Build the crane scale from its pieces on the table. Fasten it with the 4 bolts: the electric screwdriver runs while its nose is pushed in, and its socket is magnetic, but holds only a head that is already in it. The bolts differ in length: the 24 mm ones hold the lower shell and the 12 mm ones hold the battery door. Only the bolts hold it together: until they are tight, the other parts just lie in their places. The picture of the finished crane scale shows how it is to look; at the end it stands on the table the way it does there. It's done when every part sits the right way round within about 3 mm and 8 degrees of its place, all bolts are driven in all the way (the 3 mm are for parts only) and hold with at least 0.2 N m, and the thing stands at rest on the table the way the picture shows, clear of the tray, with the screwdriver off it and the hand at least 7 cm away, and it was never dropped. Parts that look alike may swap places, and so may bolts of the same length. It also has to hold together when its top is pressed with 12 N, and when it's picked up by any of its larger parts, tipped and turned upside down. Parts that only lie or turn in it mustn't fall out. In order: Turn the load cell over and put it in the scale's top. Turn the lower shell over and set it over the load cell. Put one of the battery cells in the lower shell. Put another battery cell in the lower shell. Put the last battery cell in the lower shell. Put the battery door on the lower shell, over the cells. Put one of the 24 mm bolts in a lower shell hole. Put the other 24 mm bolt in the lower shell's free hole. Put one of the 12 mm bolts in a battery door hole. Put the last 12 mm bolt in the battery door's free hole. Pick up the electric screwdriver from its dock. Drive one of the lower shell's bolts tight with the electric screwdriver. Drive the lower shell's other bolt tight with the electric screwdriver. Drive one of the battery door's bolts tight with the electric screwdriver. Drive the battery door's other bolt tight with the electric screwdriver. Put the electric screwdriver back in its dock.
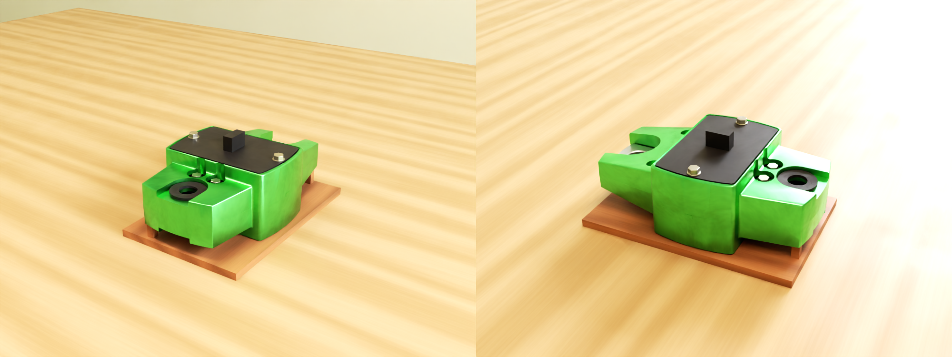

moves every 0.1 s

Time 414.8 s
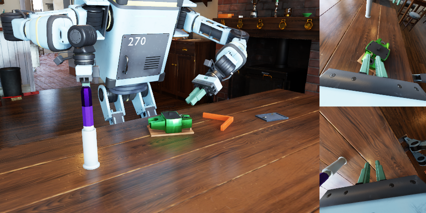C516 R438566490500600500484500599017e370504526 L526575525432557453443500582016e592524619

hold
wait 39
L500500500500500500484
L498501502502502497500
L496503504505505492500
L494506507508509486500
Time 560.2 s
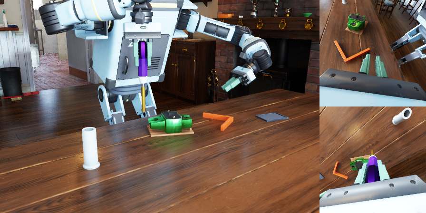C516 R487535489500600501403500477028e413498508 L569573571421556477472500596016e606520658

R533505537
R533505537500500500500
R534507539
R535506540
R534505539
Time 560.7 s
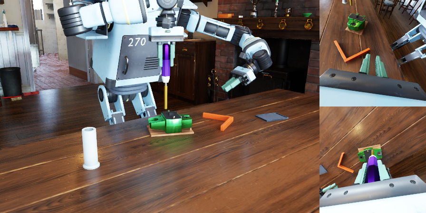C516 R505538510500600501403500477028e428499507 L569573571421556477472500596016e606520657

R532505537
R527504532
R521503525
R514502517
R508501510
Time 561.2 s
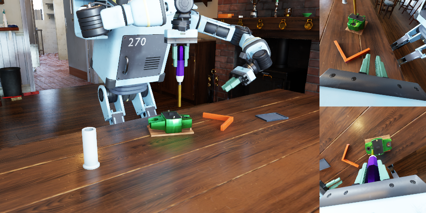C516 R517540523500600501403500477028e442501510 L569573571421556477472500596016e606520657

hold
R501499501
hold
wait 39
R500501500
R500509501
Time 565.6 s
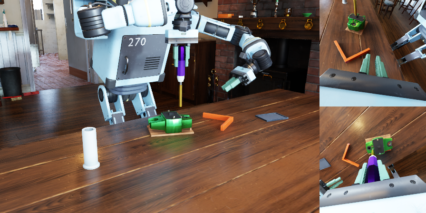C516 R518541524500600501403500477028e443501510 L569573571421556477472500596016e606520658

R500518501
R500519501
R499515501
R500509501
R500505501
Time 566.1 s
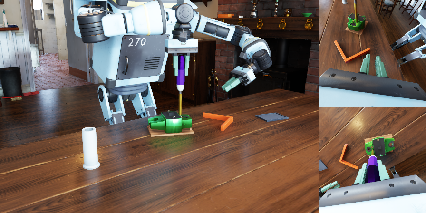C516 R518549524500600501403500477028e443505510 L569573571421556477472500596016e606520658

R500504500
R500506500
hold
R500504500
hold
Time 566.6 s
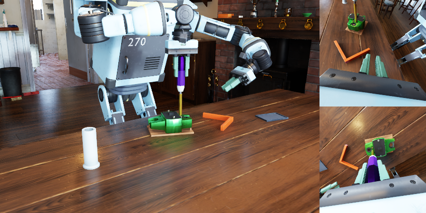C516 R518550524500600500403500478028e443505510 L569573571421556477472500596016e606520657

hold
hold
hold
hold
hold
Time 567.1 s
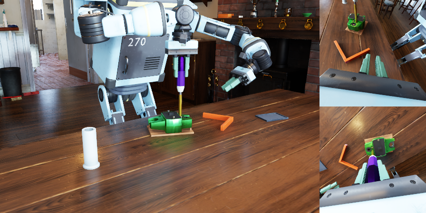C516 R518550524500600501403500477028e443506510 L569573571421556477472500596016e606520657

hold
hold
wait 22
R500503500
R500505500
R500506500
